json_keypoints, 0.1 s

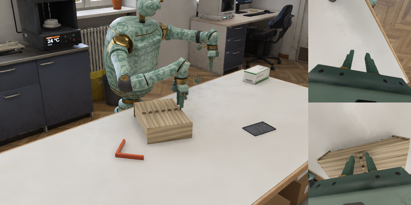R 506 -283 121, -1 0 -100, 70 -72 0, 32. L 472 251 168, 0 0 -100, -35 94 0, 33. Base. Camera 1163 -1705 834, -45 79 -41, 87 50 0
{"right": {"points": [506.4, -282.0, 241.0, 487.6, -264.0, 121.0, 523.8, -301.2, 121.0]}, "left": {"points": [472.4, 250.9, 287.6, 463.0, 276.1, 167.6, 481.6, 225.9, 167.5]}, "base": [0.0, 0.0, 0.000]}

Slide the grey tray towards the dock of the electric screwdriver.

{"right": {"points": [501.2, -278.7, 266.6, 484.7, -258.7, 146.6, 516.2, -299.8, 146.6]}, "left": {"points": [473.0, 250.9, 286.8, 464.2, 274.7, 166.8, 481.7, 227.3, 166.8]}}
